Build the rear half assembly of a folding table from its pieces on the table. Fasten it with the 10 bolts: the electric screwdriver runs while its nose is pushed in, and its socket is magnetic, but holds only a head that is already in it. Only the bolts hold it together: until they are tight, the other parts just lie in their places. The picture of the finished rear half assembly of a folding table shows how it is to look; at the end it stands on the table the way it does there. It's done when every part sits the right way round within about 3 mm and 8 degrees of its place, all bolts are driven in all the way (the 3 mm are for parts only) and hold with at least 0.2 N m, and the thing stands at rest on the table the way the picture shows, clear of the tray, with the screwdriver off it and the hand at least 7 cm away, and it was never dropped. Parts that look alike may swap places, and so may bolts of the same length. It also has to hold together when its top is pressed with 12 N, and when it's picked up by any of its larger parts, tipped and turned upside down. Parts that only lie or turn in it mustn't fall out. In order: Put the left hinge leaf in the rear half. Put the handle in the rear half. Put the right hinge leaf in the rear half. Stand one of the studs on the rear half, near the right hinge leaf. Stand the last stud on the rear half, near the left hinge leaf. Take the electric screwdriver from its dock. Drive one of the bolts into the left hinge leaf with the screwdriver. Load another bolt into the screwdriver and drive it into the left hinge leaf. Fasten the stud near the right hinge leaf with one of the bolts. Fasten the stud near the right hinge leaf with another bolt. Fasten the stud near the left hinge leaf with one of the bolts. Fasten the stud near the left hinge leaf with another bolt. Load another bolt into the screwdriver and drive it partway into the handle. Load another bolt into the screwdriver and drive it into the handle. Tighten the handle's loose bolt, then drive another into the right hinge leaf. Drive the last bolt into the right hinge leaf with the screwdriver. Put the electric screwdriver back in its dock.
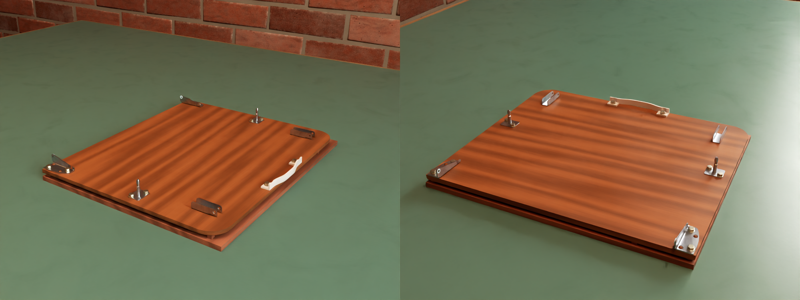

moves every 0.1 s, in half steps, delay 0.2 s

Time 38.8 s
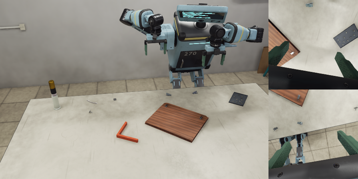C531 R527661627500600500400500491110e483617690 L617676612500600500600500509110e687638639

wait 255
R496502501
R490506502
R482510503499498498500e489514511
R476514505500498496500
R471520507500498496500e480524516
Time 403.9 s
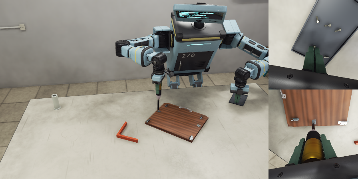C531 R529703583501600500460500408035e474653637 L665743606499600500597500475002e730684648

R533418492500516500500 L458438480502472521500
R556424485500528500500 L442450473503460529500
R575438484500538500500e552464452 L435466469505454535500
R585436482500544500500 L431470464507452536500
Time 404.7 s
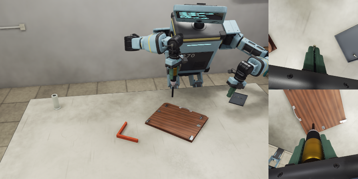C531 R558674577500600500421500439035e494637621 L640725594458591497584540535002e724685642

R582440479500544500500 L428474470523458538500
R582440479498544501500e585454480 L428472468525458537500
R582442479497544499500 L431472464527460537500
R579446483497540499500 L434470463530464538500
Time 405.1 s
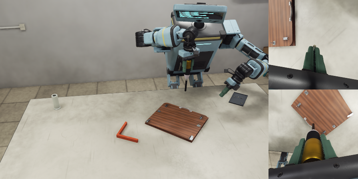C531 R574662572500600500407500464035e512628614 L626720588438578496559550564002e718691638

R572450485500536500500 L437468464532466539500
R554462490500528500500 L438466466536468538500
R534474493500518500500 L437466469538470537500
R514486497 L435468471538474539500
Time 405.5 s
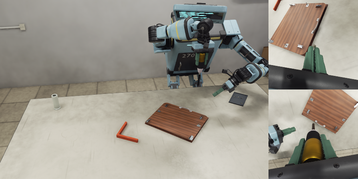C531 R589652569500600500400500491035e530621612 L612712580419559495525542587002e710697635

L435468471538476539500
L437468469540480536500
L443468468538484532500
L456478474530488527500
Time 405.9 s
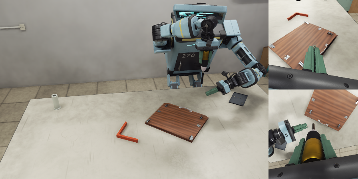C531 R591651569500600500400500494035e532621612 L596704572406533494498513599002e699703633

L472488483520492518500
L488494492
hold
R500498500500502500500 L500500500500500500500
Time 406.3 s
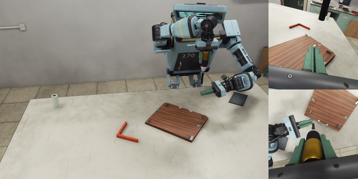C531 R591651569500600500400500494035e532621612 L591702569403524493493500600002e692705631

hold
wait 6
R500500500
R500510500e494500500
R499524498
